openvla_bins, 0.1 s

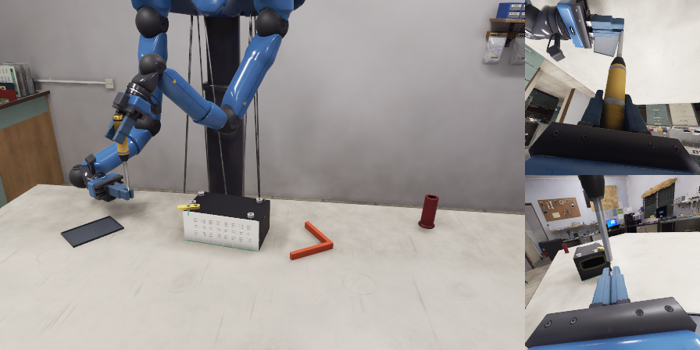R -401 56 1151, 84 23 -49, -54 33 -78, 5. L -405 -105 1061, -43 89 -13, 75 27 -61, 34. Base. Camera 609, 1 -92 -39

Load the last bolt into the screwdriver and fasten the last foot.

128 128 128 128 128 128 20 128 125 127 128 128 128 66 128 128 128
